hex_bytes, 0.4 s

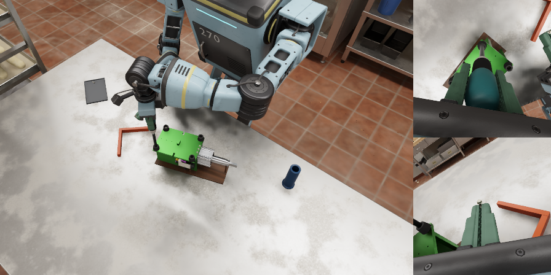R -240 934 770, -57 33 -75, -71 26 65, 2. L -165 803 641, 0 100 0, -13 0 99, 34. Base. Camera 1074, 2 81 58, 100 -2 0

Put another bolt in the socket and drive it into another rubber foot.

7F359F8459FB82750CFFF7FD800811800800800FE9800800800
